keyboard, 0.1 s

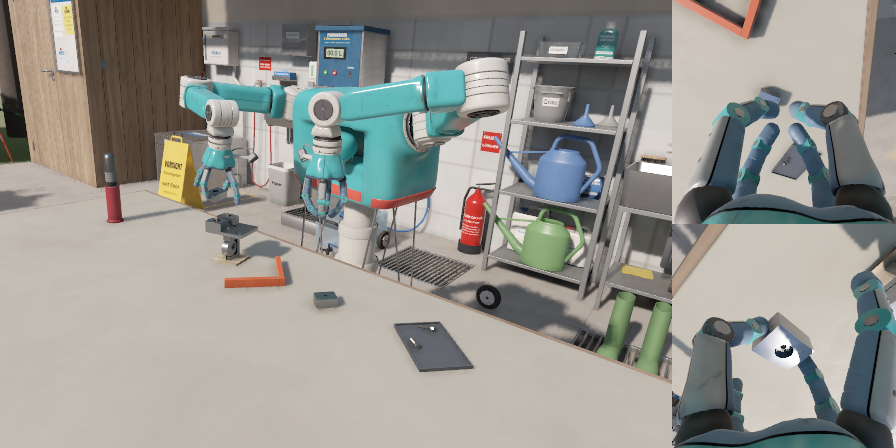R -303 333 1238, -11 99 10, -52 3 -85, 40, tips 0 -27 123, 75 0 122, 0 27 123, -76 0 122. L -9 289 965, 0 100 0, 12 0 99, 17, tips 0 15 123, 15 0 123, 0 -15 123, -15 0 123. Base. Camera 470, 2 31 95, 100 -6 0

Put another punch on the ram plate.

R> d13 r2 s15 k1 e10 j2 x15
